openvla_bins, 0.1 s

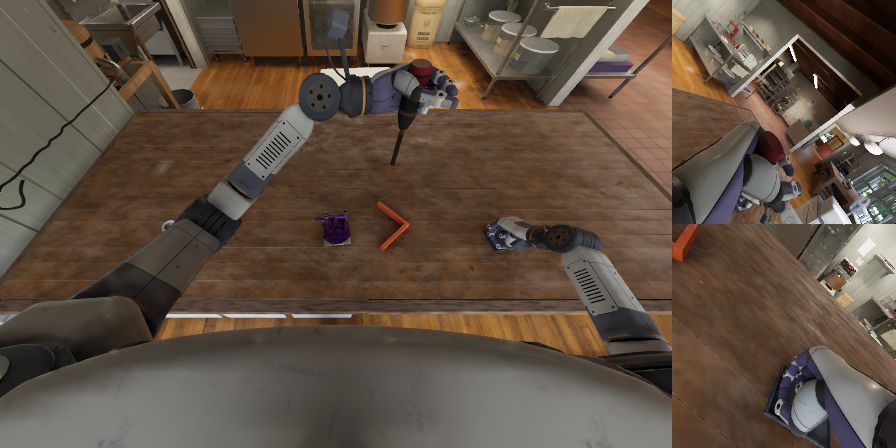R 517 56 740, 0 52 85, -15 -84 51, 0, tips 17 40 106, 20 50 107, 7 45 63, -10 43 56, -22 42 51. L 192 -215 365, 85 44 -28, -52 74 -42, 9, tips 16 -16 126, 20 -37 117, 6 -43 77, -10 -39 76, -22 -36 73. Base. Head 0 58. Camera 656, 0 -53 -85

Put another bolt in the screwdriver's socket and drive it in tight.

126 128 128 128 128 128 0 128 128 128 128 128 128 128 128 128 128 128 128 128 128 128 128 128 128 128 128 128 17 128 128 128 128 128 128 128 128 128 128 128 128 128 128 128 128 128 128 128 128
